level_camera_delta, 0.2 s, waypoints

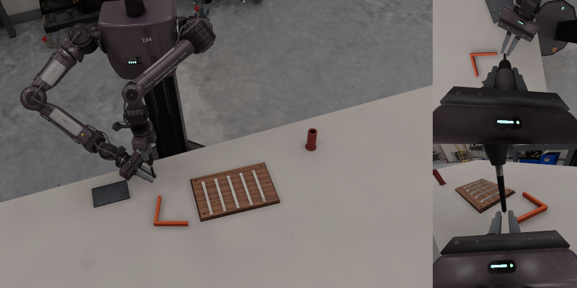R -361 1484 1155, 84 28 -46, -48 0 -88, 14. L -351 1329 1150, 0 100 0, 18 0 98, 31. Base. Camera 2324, -5 75 66, 100 7 0

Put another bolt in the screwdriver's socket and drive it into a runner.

R500500500500500500500 L500498501500500500469 B500500500
